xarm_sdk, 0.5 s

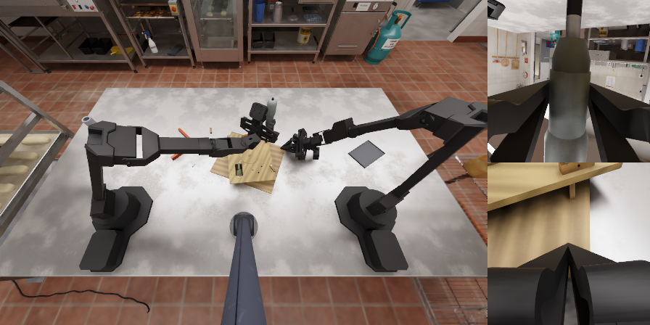R 350 -186 779, 19 72 -67, 97 -25 0, 0. L 381 -105 938, 80 -56 -21, 56 83 -3, 29. Head 0 60. Camera -93 0 1412, 50 0 -87, 0 -100 0
right.set_servo_cartesian([350.3, -185.6, 779.0, -179.8, -48.2, 75.1])
right.set_gripper_position(0)
left.set_servo_cartesian([381.0, -105.1, 938.4, -172.0, 77.9, 153.5])
left.set_gripper_position(376)
head.move(0.0, 59.9)

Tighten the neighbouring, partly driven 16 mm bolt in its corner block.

left.set_servo_cartesian([381.1, -106.0, 961.4, -176.1, 78.2, 149.4])
left.set_gripper_position(247)
